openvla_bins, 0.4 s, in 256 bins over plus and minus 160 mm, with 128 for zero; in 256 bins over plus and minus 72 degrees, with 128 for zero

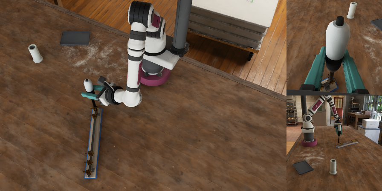R -220 -18 1129, -75 -11 65, 50 -73 47, 30. Camera 1848, -1 -55 -84

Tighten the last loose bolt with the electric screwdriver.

128 130 125 128 128 129 0
